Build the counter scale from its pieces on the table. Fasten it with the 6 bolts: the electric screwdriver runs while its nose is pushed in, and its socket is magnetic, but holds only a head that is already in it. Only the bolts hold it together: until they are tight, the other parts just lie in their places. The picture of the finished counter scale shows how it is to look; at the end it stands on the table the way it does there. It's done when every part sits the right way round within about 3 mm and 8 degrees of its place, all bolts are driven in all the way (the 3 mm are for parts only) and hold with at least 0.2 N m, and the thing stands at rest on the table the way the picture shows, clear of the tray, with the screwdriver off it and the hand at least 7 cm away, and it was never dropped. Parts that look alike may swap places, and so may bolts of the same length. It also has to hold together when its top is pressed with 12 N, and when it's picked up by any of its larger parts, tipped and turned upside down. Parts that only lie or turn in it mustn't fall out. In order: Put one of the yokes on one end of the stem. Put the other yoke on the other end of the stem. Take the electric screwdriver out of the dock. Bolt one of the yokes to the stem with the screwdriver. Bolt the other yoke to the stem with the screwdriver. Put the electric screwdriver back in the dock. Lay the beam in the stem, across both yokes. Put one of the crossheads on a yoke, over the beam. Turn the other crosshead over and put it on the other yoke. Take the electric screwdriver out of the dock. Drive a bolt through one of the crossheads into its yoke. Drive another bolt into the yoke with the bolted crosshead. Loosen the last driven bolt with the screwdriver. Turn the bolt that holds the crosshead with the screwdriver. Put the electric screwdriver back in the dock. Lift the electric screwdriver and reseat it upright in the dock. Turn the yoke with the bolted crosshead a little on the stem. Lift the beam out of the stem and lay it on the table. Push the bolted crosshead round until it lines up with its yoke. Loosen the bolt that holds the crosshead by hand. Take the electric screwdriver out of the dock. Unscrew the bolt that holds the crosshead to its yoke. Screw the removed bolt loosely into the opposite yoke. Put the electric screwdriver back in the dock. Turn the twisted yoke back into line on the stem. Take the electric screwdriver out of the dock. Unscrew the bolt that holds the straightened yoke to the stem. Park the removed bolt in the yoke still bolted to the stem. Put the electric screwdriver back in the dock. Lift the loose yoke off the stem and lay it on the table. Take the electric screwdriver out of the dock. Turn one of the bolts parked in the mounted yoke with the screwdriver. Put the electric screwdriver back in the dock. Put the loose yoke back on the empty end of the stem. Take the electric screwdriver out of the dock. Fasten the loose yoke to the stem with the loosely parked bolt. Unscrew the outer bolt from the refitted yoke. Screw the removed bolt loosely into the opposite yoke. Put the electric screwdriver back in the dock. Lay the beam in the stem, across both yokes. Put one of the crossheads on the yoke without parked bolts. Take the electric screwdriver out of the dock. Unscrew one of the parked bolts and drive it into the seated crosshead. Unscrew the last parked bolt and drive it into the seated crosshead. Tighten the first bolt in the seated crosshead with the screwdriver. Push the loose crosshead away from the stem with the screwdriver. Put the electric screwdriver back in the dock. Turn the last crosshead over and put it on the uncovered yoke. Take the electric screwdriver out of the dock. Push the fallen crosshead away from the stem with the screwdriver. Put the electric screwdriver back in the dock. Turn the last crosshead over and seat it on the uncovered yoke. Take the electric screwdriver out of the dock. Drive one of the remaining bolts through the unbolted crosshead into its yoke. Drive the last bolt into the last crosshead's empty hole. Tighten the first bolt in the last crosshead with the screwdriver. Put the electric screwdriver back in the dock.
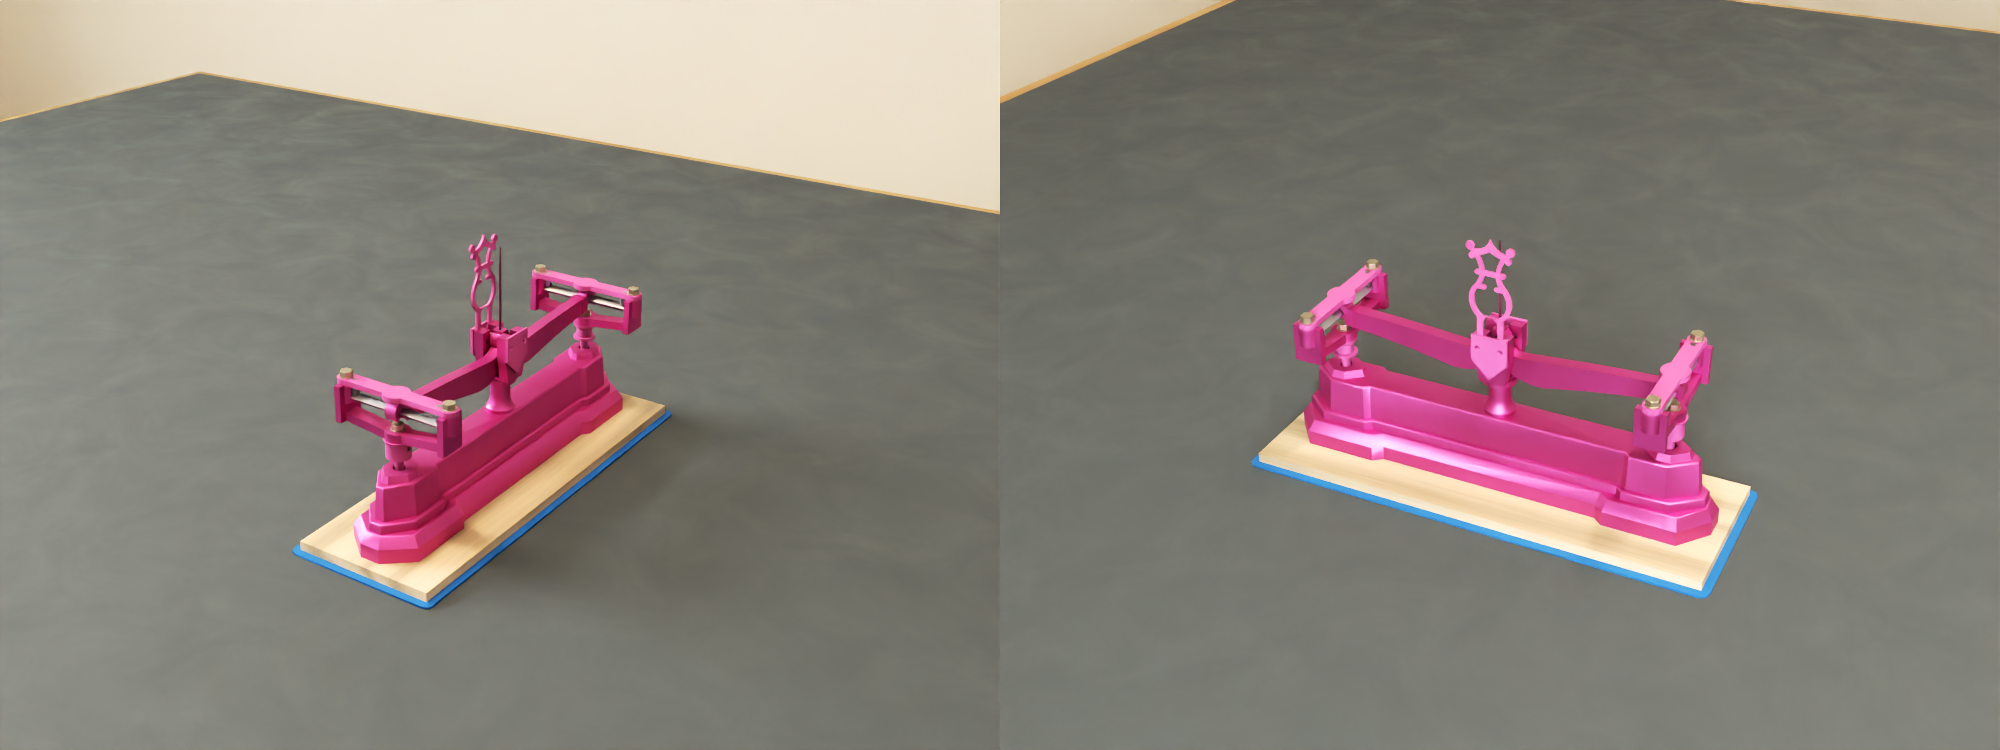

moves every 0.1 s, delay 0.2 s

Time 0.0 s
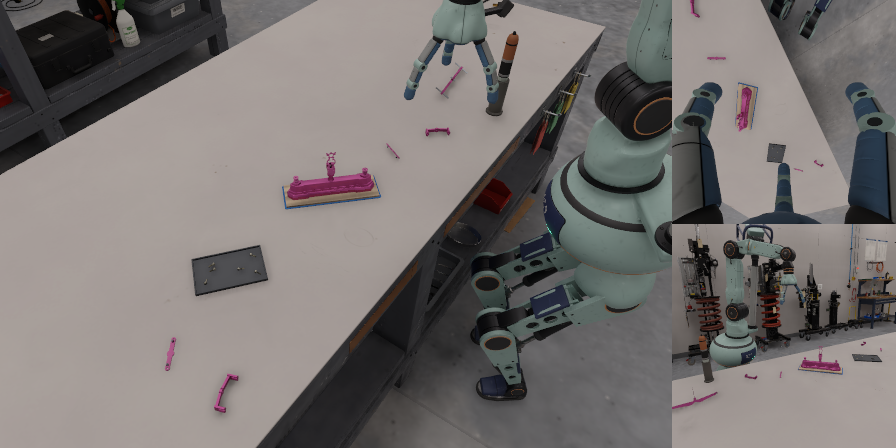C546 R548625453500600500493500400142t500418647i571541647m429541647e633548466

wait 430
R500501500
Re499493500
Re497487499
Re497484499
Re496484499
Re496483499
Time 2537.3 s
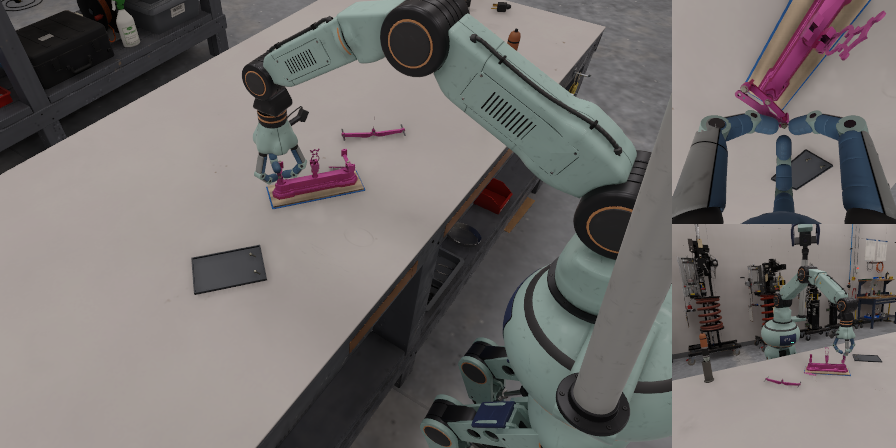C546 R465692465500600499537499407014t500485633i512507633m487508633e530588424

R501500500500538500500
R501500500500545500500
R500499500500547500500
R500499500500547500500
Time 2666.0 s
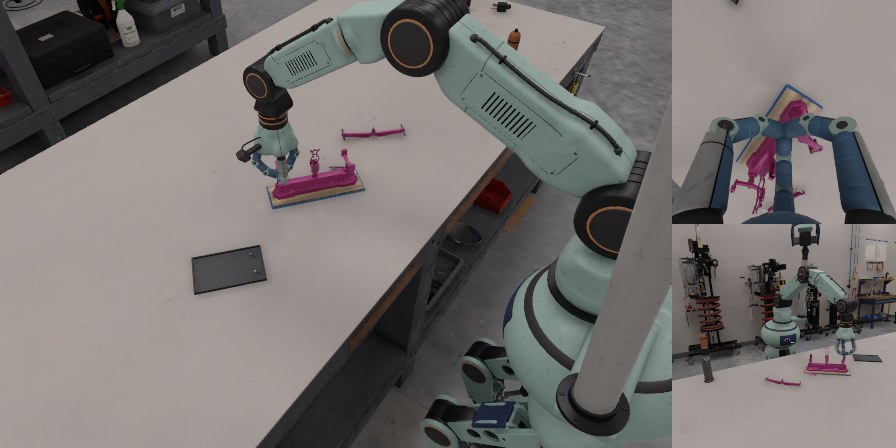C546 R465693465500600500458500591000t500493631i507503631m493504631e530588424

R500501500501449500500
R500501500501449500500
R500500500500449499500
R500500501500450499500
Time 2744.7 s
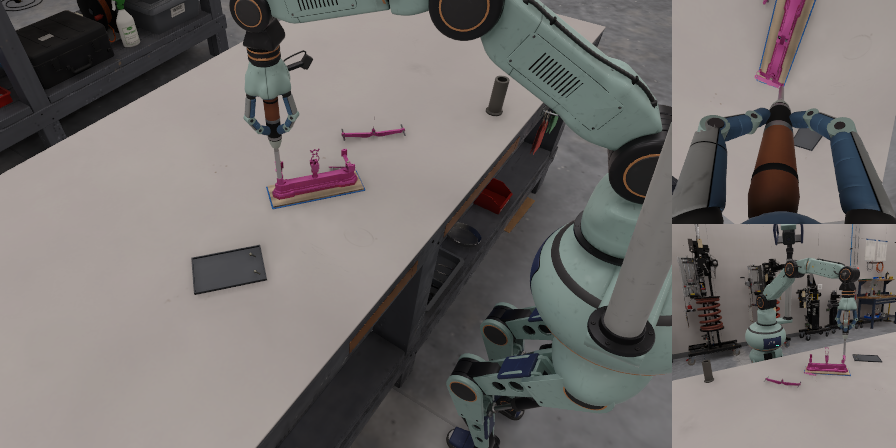C546 R465657463501600501525500403022t500474645i514507643m486507643e546580435

R500499500500497500500
hold
hold
hold
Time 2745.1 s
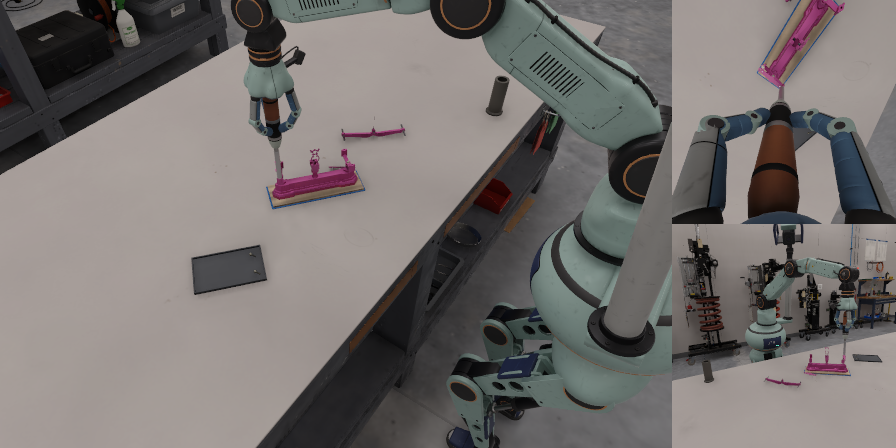C546 R466657463501600501540500408022t500474645i514507643m486507643e546580435

hold
hold
hold
hold
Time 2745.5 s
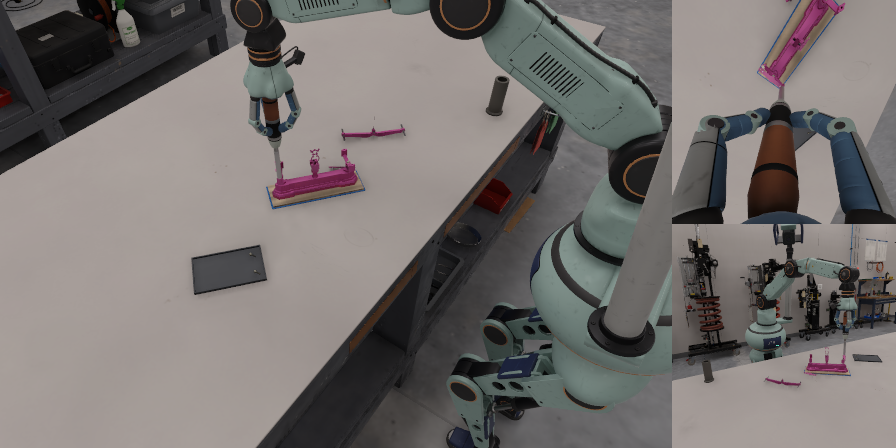C546 R465657463501600501540500408022t500474645i514507643m486507643e546580435

hold
Rm520480483
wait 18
R501497500
R501495500
R500492500i480478481
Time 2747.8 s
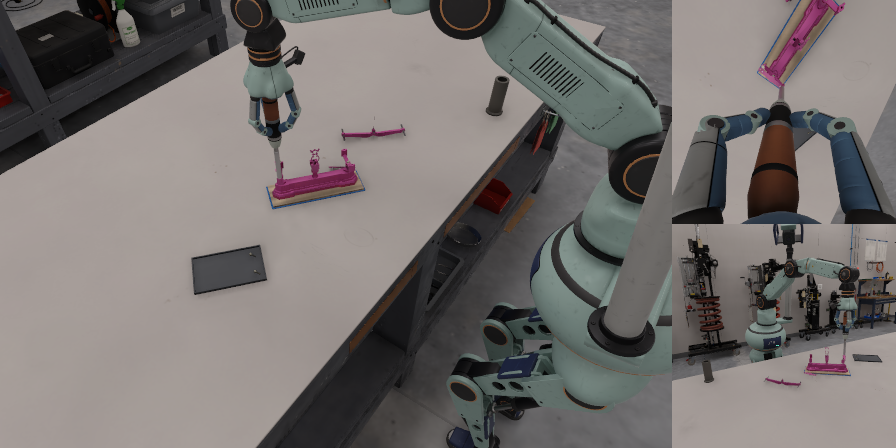C546 R466657463501600501540500408022t500474645i514507643m486507643e547579435

R500490500500502501500
R500489500500505501500
R500490500500510500500m519481483
R499493500500518500500
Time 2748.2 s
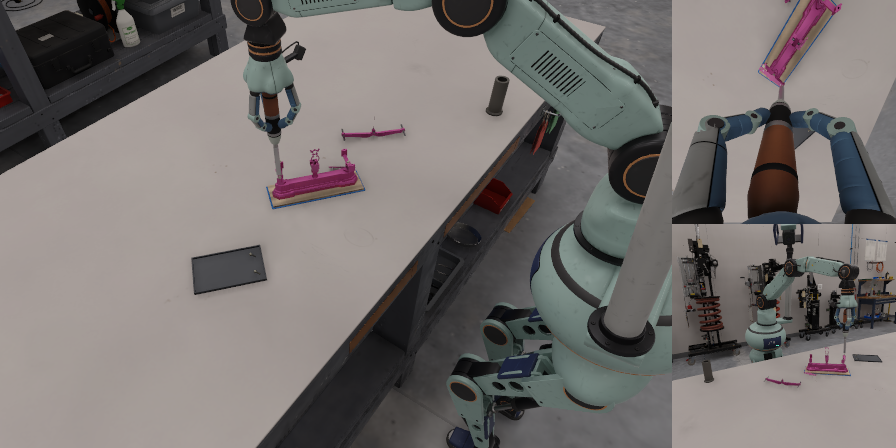C546 R466654463500600501536501407022t500474645i514507643m486507643e547578435

R499495499500524500500
R499498499500529500500
R499500500500532500500
R499500500500533501500
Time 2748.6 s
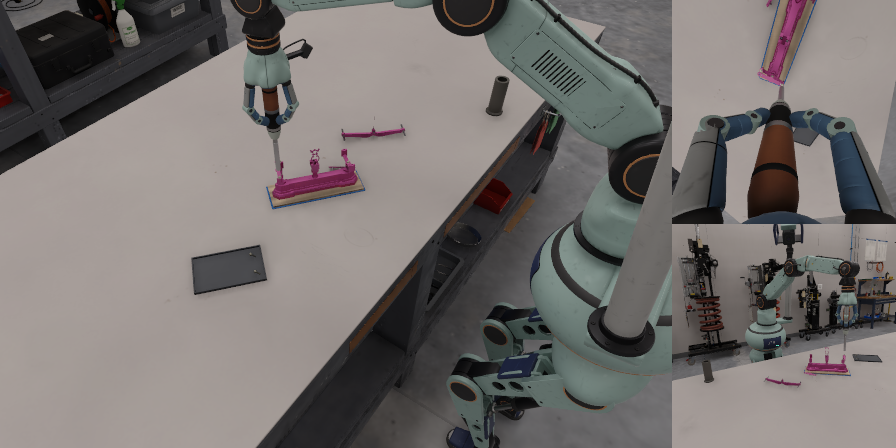C546 R465652463500600501502501400022t500474645i514507643m486507643e547578435

R499499500500533501500
R499499500500533501500
R499500500500533501500
R500500500500532500500
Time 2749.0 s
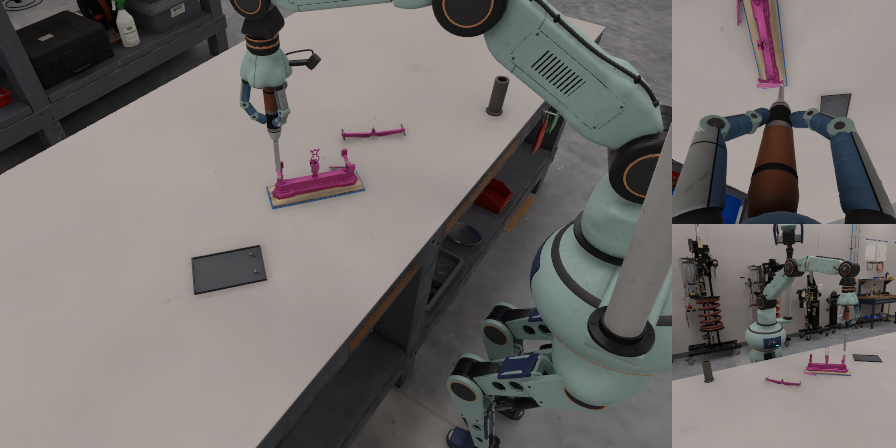C546 R465652463499600501453501412022t500474645i514507643m486507643e547579435

R500500501499533500500
R499500501499533501500
R500499501500533501500
R500499501500532501500
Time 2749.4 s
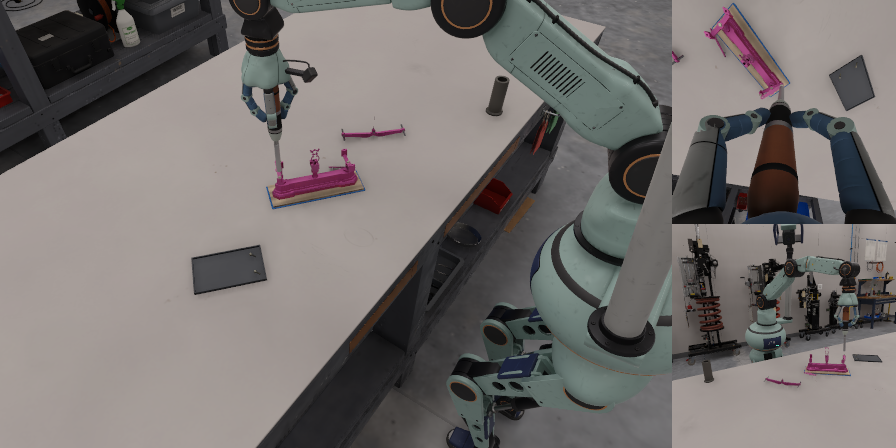C546 R464652463499600501420500440022t500474645i514507643m486507643e547579435

R500499501500533501500
R501499501499533500500
R501499501499533500500
R501500502500532501500
